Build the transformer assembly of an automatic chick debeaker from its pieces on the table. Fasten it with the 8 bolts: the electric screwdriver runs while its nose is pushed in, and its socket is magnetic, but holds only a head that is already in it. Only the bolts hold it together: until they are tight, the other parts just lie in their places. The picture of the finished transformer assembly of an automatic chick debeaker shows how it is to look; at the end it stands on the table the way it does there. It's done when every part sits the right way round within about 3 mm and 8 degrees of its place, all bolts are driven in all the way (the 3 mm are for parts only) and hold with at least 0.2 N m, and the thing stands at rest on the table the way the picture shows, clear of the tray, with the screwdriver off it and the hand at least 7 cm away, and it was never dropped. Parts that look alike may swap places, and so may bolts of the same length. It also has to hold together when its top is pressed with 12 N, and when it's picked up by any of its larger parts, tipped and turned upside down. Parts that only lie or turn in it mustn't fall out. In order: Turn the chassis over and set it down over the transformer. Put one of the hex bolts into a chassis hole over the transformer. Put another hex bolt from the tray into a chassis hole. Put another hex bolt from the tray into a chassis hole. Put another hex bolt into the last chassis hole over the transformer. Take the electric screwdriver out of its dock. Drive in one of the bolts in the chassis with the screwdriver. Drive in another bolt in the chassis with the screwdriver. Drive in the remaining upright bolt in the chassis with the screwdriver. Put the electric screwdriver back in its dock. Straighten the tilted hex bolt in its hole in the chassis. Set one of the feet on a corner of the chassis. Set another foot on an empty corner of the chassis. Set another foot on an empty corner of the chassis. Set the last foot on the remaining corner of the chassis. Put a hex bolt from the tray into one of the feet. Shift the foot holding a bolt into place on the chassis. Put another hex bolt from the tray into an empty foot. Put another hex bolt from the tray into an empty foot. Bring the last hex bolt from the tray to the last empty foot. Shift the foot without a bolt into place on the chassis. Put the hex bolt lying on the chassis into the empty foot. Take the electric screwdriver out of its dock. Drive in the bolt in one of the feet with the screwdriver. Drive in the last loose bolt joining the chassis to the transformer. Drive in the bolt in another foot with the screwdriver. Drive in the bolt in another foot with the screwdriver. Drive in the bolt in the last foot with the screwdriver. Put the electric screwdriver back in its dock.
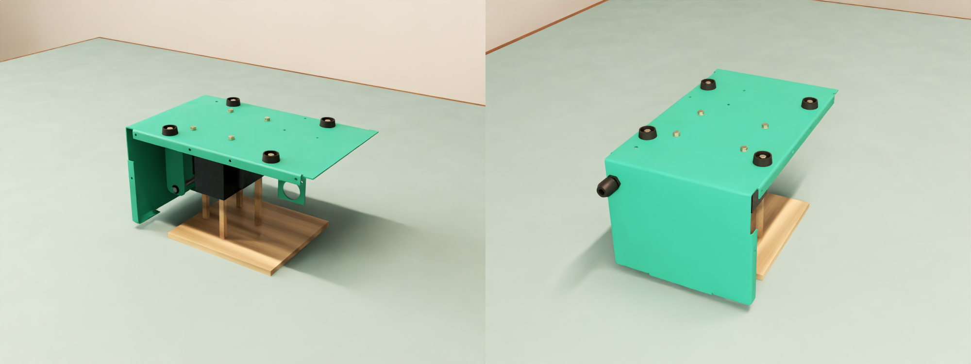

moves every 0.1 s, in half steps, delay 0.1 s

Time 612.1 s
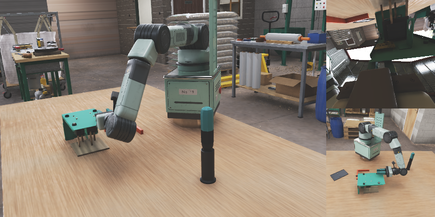C517 R440583523458505591409500458022e491518515

hold
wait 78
R500496500
R500486500
R499472502
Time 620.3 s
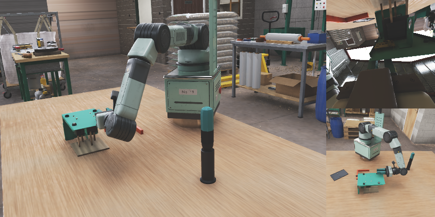C517 R440582523458505591409500458022e491517516

R498456503
R498444515496504500500
R496442540489514495500
R494454565481522493500
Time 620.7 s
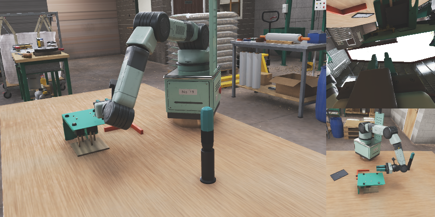C517 R440572526460507592408500460022e491509517

R492480580478524493500
R493498586476526492500
R493506586475528494500
R492508587474528496500
